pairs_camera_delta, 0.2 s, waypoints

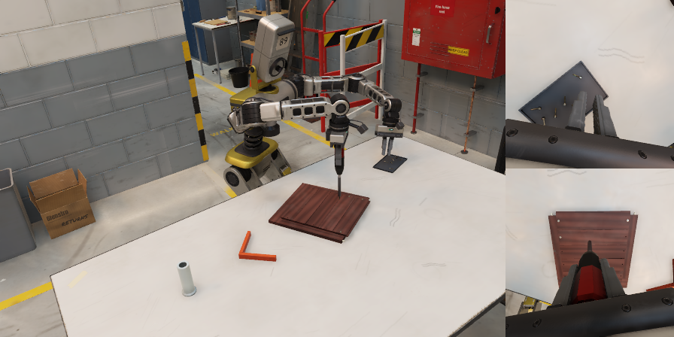R 312 -33 1513, 10 87 49, -33 49 -80, 32. L 594 -70 1873, -6 97 23, -100 -6 2, 12. Base. Camera 982, -11 -87 -49

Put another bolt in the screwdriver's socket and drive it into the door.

R: position x=-29 y=+31 z=-29 rotation rx=-0.2 ry=-0.1 rz=+0.0 grip=-32 | L: position x=+21 y=-3 z=+21 rotation rx=+9.8 ry=-3.3 rz=-8.6 | base forward=-1 left=+0 turn_left=+0.0
